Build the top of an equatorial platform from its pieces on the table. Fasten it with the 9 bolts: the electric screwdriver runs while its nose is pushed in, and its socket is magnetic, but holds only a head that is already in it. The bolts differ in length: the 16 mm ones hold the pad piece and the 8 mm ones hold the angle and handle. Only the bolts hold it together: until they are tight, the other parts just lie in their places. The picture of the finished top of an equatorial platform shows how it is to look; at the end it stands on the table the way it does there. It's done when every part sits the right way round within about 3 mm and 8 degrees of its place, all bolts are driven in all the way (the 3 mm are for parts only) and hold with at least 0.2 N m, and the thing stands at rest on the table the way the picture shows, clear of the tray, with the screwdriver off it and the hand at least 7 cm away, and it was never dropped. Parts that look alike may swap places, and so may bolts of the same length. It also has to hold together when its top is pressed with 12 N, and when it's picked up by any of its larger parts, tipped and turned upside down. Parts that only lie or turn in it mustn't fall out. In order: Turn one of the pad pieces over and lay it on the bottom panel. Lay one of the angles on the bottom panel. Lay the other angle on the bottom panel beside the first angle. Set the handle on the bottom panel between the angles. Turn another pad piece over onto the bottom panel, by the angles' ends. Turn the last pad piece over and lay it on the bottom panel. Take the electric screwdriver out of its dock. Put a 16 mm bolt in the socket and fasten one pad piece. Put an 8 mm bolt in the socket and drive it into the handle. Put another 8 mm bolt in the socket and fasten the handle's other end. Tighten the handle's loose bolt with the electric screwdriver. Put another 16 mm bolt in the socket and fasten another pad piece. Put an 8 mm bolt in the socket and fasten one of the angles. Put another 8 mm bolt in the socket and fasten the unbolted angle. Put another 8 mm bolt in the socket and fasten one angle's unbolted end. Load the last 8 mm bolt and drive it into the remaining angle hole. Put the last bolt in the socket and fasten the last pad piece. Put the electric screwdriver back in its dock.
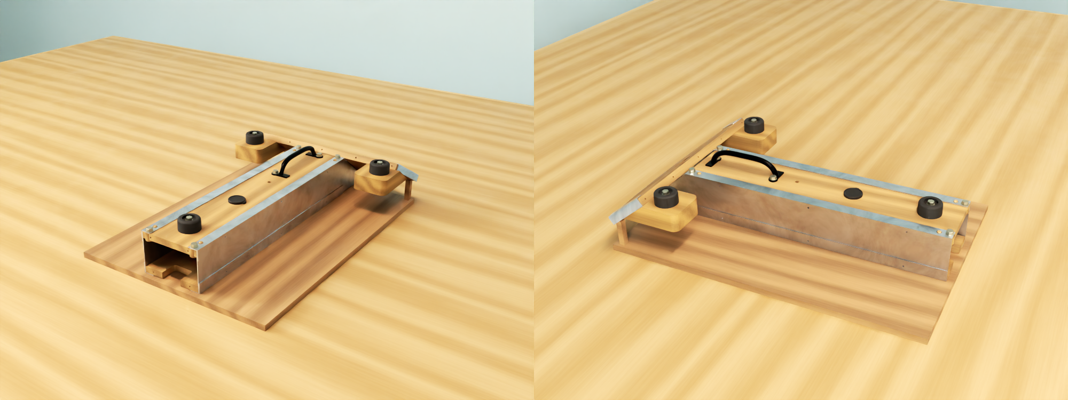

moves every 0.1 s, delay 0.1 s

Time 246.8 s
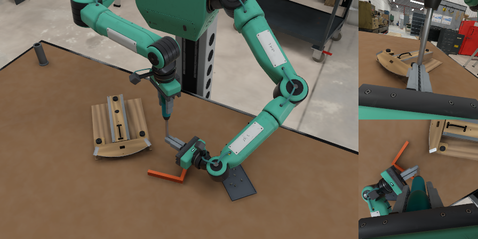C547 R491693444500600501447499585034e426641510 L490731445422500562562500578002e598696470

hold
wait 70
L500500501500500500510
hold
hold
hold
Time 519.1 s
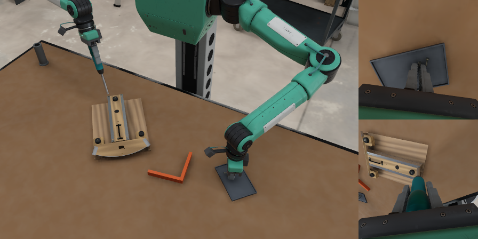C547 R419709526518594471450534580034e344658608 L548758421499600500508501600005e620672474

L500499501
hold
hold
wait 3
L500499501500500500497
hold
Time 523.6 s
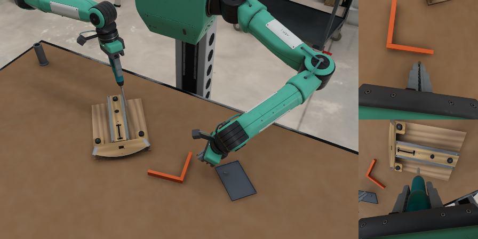C547 R447694489511598484448519583034e364647549 L518739430457584533537483591002e613675470

R531483464502500502500 L460489521512509530500e484523496
R531482465503500502500 L463489520510507530500
R531482465503500502500 L466489518508506528500
R531484465503500502500 L473490515507504523500
R531485465503500502500 L479490513506503518500
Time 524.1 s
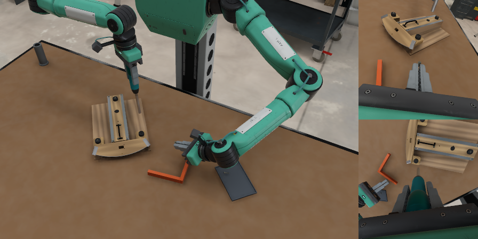C547 R464686469507599490447512584034e385640529 L497734440429543555558493581002e606688469

R531487465503500502500 L486492510504502513500
R531490466502500502500 L492494507502501508500
R531494467502500502500 L496497504
R528498470502500502500
R522505478502500501500
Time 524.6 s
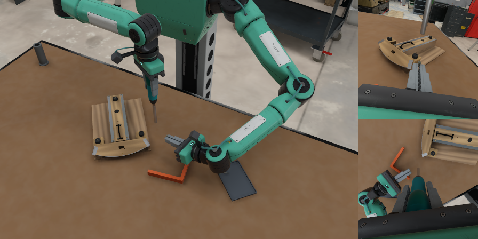C547 R481681450503600497447504585034e413636515 L490730444424524560562500579002e602695470

R515510487501500501500
R507512497
R501508502500500501500
R499503503
hold
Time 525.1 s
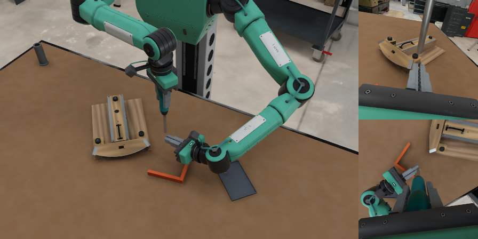C547 R489686443500600500447500585034e425639511 L490731444424524560562500579002e602695469

hold
hold
hold
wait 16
R500500503
R502501503
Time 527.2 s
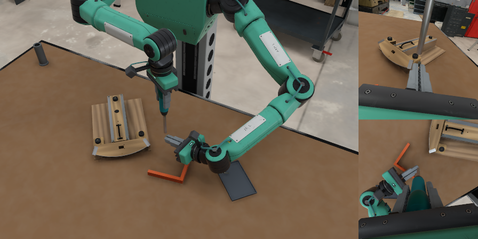C547 R489686443500600500447500585034e425639511 L490731444424524560562500579002e602695469

R502502503
R502503503
R501504503
R501504503
R500503502 L500498502
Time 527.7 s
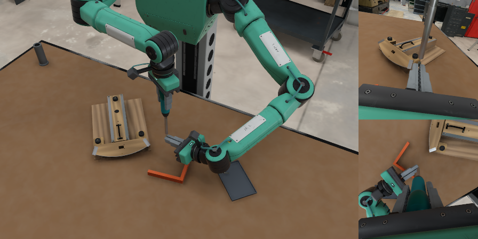C547 R490689444500600500447500585034e425640511 L490731444424524560562500579002e602695469

R500502502
R500501502
R500500502
R499500502
R499500502
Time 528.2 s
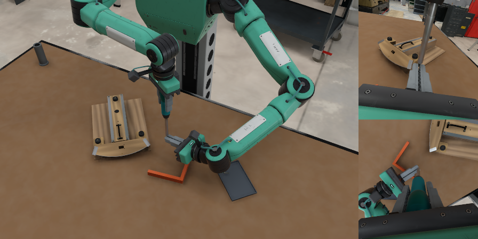C547 R490691444500600500447500585034e425641511 L490730444424524560562500579002e602695470

R499501502
R500498502
hold
hold
hold
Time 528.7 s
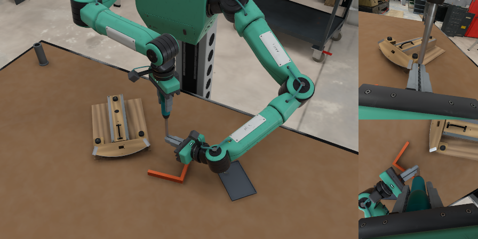C547 R490691444500600500447500585034e425641511 L490730444424524560562500579002e602695469

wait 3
R499500502
R499502502
R499504502
R500504502 L500497501500500500507
R500503502
R499503502 L500497501500500501507
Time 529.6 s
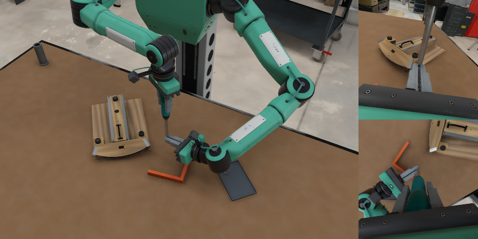C547 R490692444500600500447500585034e425642511 L490731444424525560562500579002e602695469

hold
R500502502 L499497502501500501500
L499497502502500503500
L499497502504500506500
R500502502 L499497502505500507500
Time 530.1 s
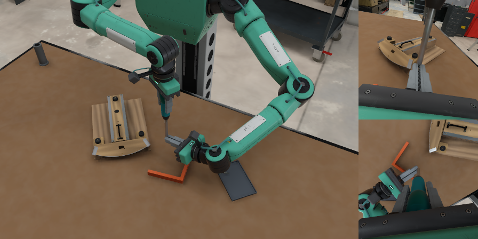C547 R490692444500600500447500585034e425642511 L490731444424523560562500579002e602695470

L499497502506500507500
R499502501 L498497502506500507500
L498497502506500507500
L499497502505500507500
R501501501 L499496502505500507500
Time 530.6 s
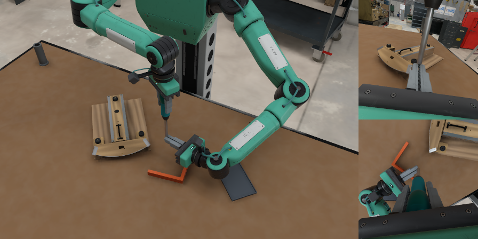C547 R490693444500600501447499585034e425642511 L490731444422508562562500579002e600701471

hold
R501501501 L499497502501500502500
hold
R500501502
R499500502
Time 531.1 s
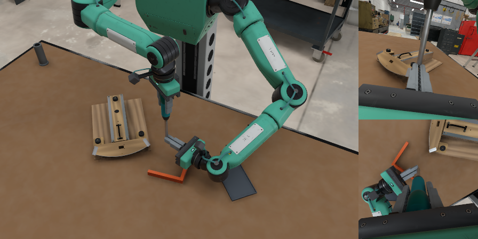C547 R490693444500600501447499585034e426642511 L490731445421501562562500579002e599703472

R500498501
R500497501
R500497502
R500498502
hold
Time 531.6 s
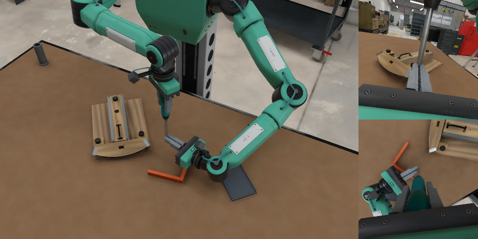C547 R490692444500600500447499585034e425642511 L490730445421500562562500579002e599703472

hold
hold
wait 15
L500499501500500500514
L500499501500500500510
hold
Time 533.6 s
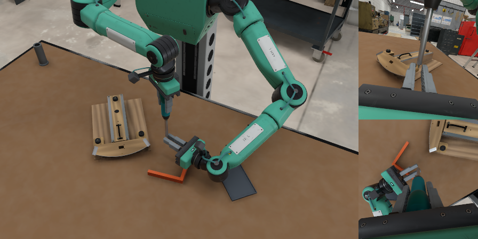C547 R490692444500600500447500585034e425642511 L490730445422500562562500578015e599703472

L499499502
R500496502 L500499501
R500490502 L504499499
R496485503 L508499495
R484486507 L512499491
R470491512 L516499488500500499500
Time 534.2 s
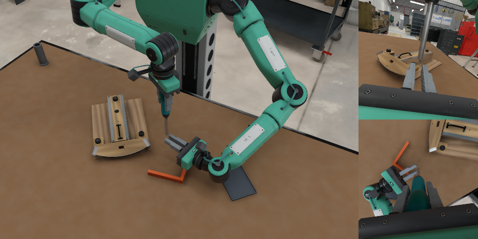C547 R490689444500600500447500585034e425641511 L492730443421500562562500579012e599703472

R458499515 L520501487499500495500
R453506517 L524502488497500489496
R453512516 L528503489495499483500
R457515514 L530505490493498477500e518470497
R460519513 L532507490492497472500
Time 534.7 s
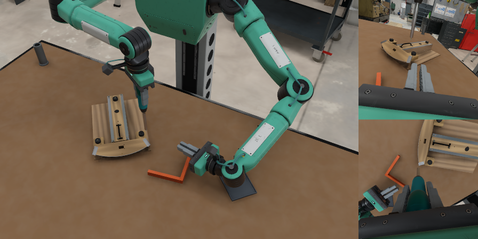C547 R469690451501600500447501585034e404641518 L503732436422514561561494579007e604697472

R464521512 L533508491491496469500
R473522510 L533509492490494468500
R482520508 L533509492488493469500
R491515504 L534509492488492470500
R496510502 L535509492488490470500
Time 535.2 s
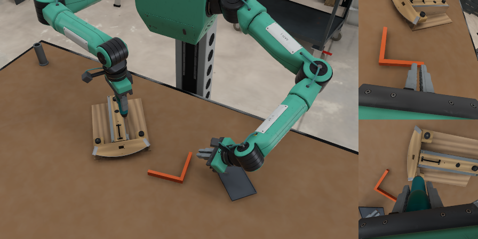C547 R452702456500600500447500585034e389648525 L521737431439563548545478587007e615680473

R499504501 L534511492487489470500
L533513492486489471500
L531514493485489473500
L528515495485489476500
L520515497487491481500
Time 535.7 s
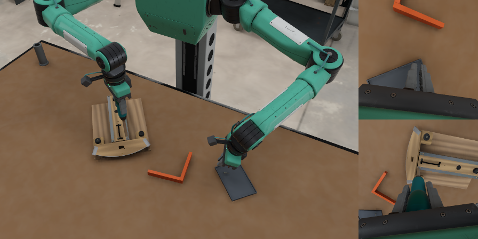C547 R452706456500600500447500585034e389650525 L539744426476595519515485598007e622672476

L513514499490493485500
L507510501492495489500
L503505502495497493500
L500501502
hold
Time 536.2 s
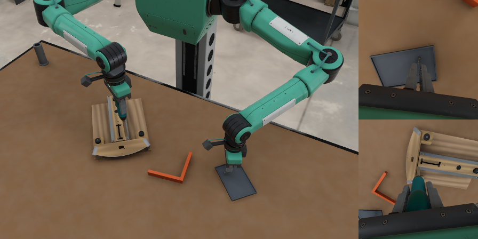C547 R452705456500600500447500585034e389650525 L546750425500600500500500600007e621672476

L500499502
hold
hold
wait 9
R500500502
R500502503
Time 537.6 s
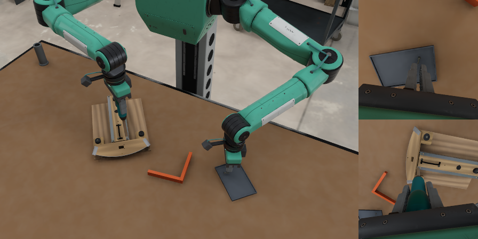C547 R452705456500600500447500585034e389650525 L546751425500600500500500600007e621672476

R500503503
R500502502
R500501501
R500500501
R499500502
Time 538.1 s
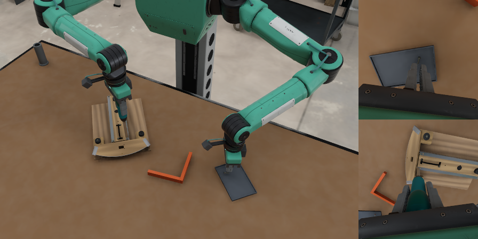C547 R452707456500600500447500585034e388651525 L546751425500600500500500600007e621672476

R499500502
hold
R499499501
hold
R499500502
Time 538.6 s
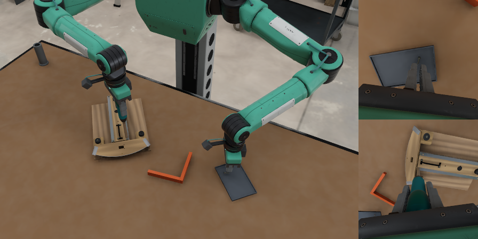C547 R451708456500600500447500585034e388651525 L546751425500600500500500600007e621672476

R500500502
R500501502
R500501502
hold
R499500502
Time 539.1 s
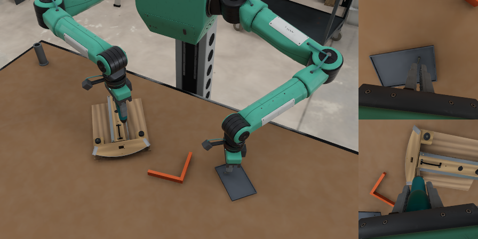C547 R452709456500600500447500585034e388652525 L546751425500600500500500600007e621672476

R499498502
hold
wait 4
R500499501
R500503501
R499505502
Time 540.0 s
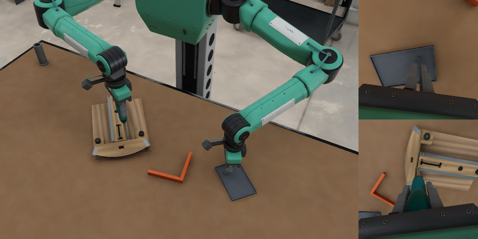C547 R452709456500600500447500585034e388652525 L546750425500600500500500600007e621672476

R499505502
hold
hold
hold
hold
